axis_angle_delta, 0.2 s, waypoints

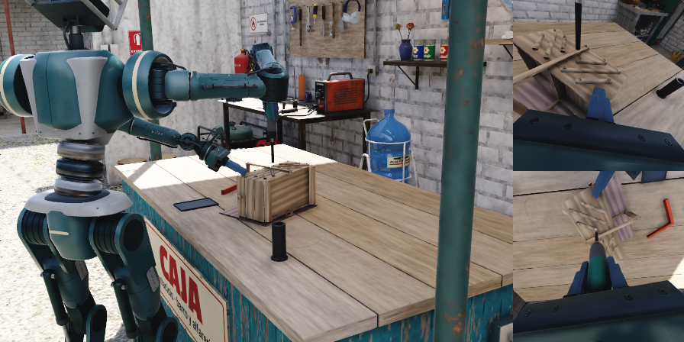R 493 -398 350, 14 -10 -99, 58 81 0, 32. L 421 -312 169, 12 -88 -47, -99 -13 -1, 0. Base. Camera -1197 -972 599, 91 34 -24, 35 -94 -3

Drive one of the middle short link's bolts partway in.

right position: 0.0 0.0 0.1; gripper: 0.0
left position: 0.0 0.0 0.0; rotation: 0.42 0.00 -0.91 0.6
base: 0.0 0.0 0.0
